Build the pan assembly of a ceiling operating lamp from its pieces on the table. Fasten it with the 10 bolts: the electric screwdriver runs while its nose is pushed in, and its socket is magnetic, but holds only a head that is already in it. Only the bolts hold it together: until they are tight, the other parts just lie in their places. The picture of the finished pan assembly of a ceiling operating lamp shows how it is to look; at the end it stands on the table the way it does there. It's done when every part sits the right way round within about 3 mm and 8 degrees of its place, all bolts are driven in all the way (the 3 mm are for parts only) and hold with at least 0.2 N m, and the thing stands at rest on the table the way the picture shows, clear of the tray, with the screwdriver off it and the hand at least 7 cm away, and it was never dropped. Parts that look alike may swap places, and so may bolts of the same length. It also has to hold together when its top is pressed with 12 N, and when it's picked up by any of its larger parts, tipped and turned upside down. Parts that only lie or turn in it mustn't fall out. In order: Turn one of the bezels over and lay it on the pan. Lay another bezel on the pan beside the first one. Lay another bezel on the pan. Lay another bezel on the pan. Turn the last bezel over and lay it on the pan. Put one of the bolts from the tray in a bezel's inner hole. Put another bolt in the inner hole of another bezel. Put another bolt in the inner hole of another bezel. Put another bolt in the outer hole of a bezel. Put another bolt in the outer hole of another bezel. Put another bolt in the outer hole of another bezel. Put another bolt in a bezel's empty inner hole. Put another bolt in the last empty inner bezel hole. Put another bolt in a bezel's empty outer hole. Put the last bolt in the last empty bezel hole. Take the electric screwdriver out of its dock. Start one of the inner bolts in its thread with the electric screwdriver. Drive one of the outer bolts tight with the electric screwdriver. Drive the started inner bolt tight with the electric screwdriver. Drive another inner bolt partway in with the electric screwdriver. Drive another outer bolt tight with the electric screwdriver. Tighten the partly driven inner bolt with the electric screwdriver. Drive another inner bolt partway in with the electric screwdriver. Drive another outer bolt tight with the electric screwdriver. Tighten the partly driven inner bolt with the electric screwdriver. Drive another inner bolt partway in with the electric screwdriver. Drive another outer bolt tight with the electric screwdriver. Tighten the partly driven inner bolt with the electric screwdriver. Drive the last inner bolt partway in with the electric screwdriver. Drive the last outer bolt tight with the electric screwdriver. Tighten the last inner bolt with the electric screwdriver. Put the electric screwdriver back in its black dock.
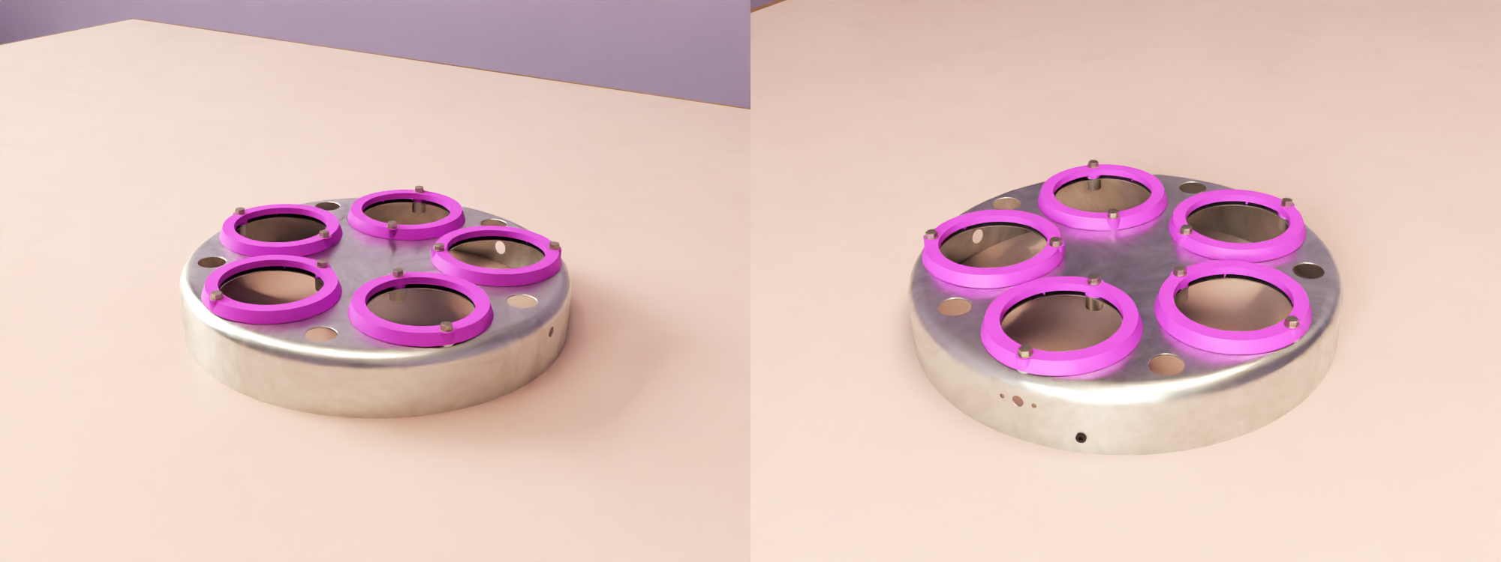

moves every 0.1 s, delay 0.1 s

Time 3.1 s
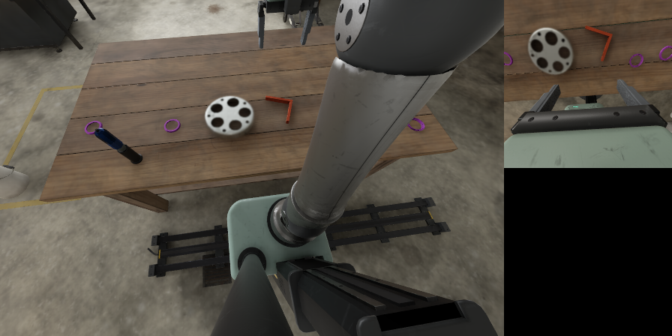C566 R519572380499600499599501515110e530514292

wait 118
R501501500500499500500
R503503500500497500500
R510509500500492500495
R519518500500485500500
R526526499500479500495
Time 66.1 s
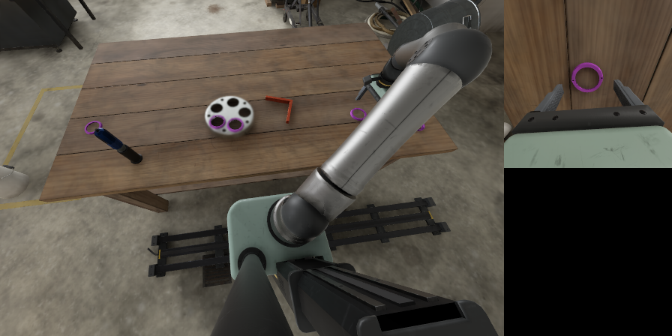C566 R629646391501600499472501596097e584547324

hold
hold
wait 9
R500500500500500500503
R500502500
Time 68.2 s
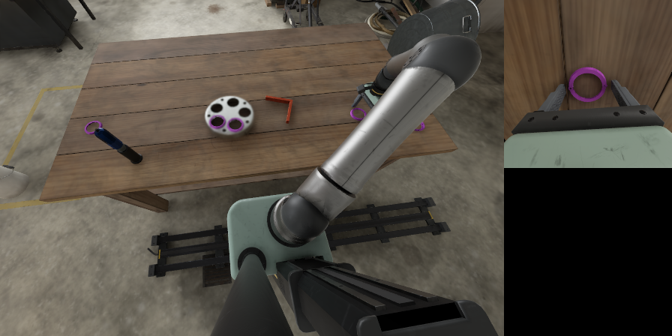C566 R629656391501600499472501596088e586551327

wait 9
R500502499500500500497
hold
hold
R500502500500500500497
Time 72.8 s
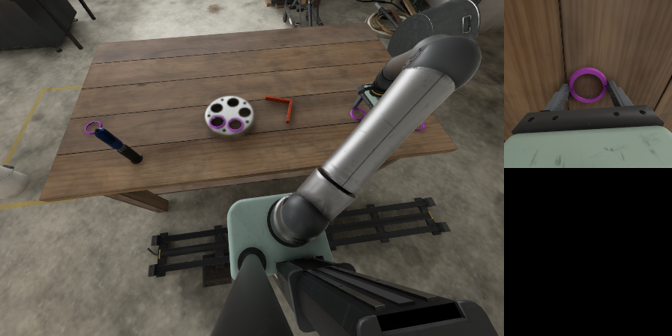C566 R629655390501600499472501596074e586551326

R483476500500506500500
R472471500500509500500
R463472499500512500500
R457480499500515500500
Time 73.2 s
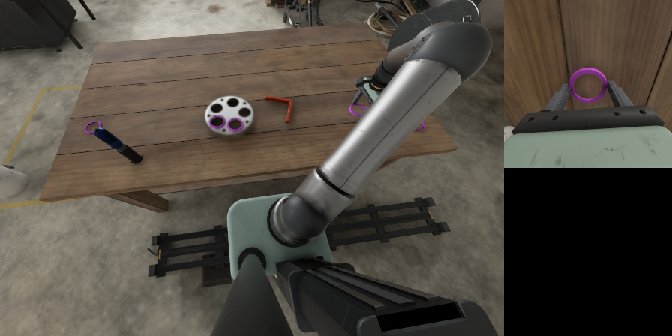C566 R621646390501600499480501598074e580544324

R454488498500517500500
R452495498499518501500
R451498497499519501500
R449499497500519500500
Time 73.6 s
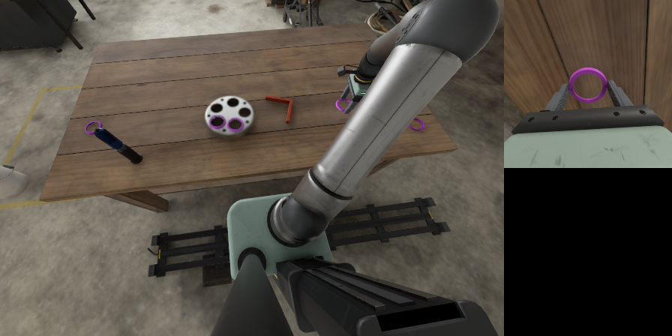C566 R601640389501600499506501600074e568534321

R447499497500518500500
R448500497500518500500
R448501498500519500500
R448500499500519501500
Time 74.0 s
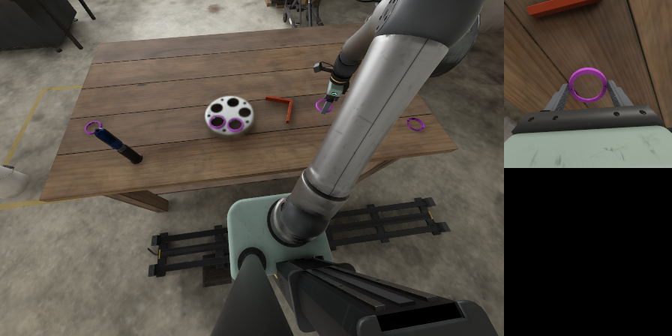C566 R577640387501600499534501594074e555529320

R448499500500518501500
R449499499499518500500
R450500498499519500500
R450500499500519500500
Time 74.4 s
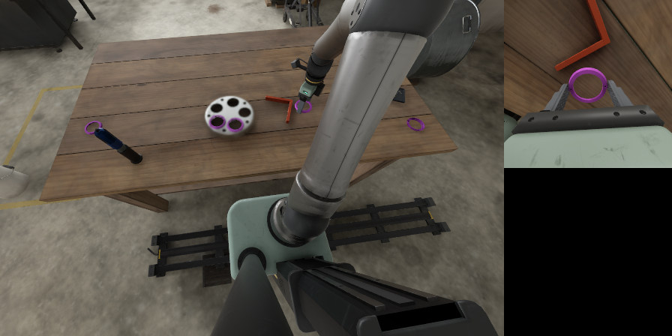C566 R553640387500600499559501581074e544526319

R448499500500519500500
R447500501500519501500
R448500501500518501500
R449498499500518500500
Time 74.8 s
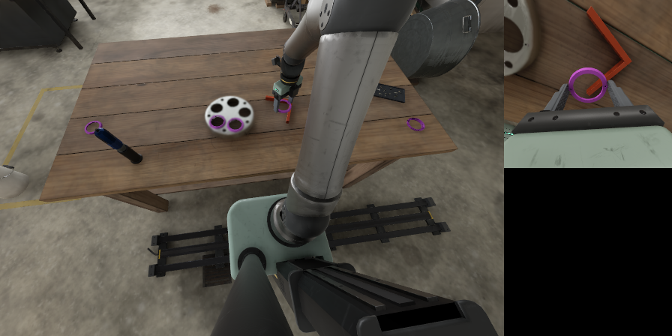C566 R527640387500600499582501557074e531525319

R449498498500519500500
R449500498500519501500
R450502498500518501500
R455502497500516500500
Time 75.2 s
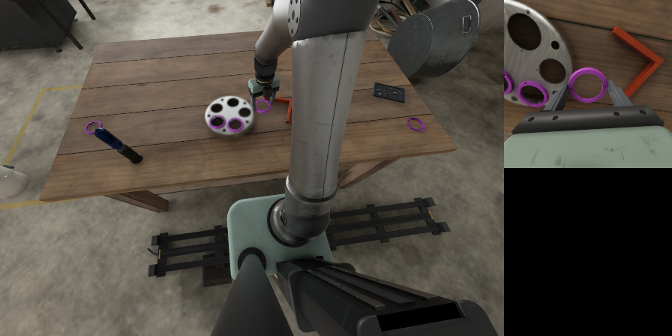C566 R504639387499600499595501532074e520526318

R463504497500513500500
R477509500500509500500
R489512501
R497510500500501501500
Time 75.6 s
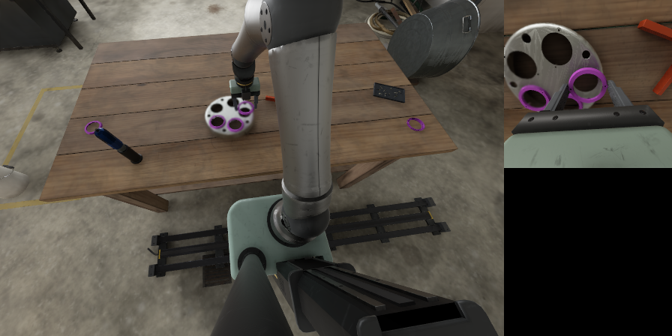C566 R490641387499600499599501516074e515528320

R500505499
R501502500
hold
hold
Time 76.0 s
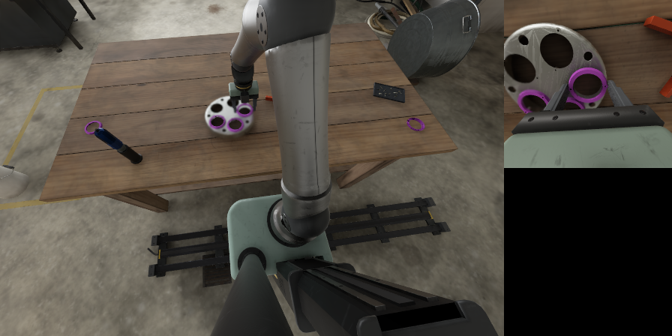C566 R490644387498600499599502515074e514529321

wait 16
R499502500500501499500
R499504500
R498506499
R499507499
R499506499
